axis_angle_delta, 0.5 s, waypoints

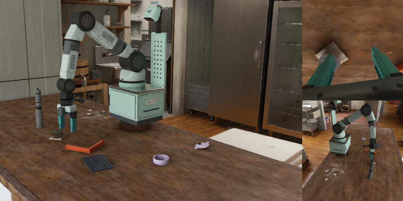R 402 -58 62, 0 0 -100, -21 98 0, 76. Camera 1214 1442 597, -66 -71 -23, -74 68 1

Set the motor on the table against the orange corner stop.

position: 2.9 -5.5 -0.4
